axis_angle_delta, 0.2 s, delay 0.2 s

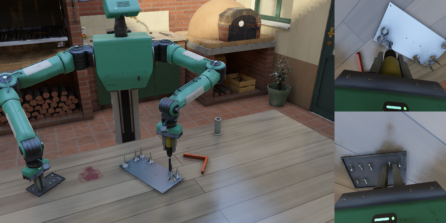R 580 -471 778, 0 0 -100, 76 -65 0, 12. L 648 124 921, 1 -1 -100, -63 -78 1, 34. Base. Camera 1768 -149 1637, -88 21 -42, 24 97 -2

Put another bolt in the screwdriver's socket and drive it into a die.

right position: 0.0 0.1 -0.4
left position: 0.0 -0.1 -0.3; gripper: 0.0
base: 0.0 0.0 0.0
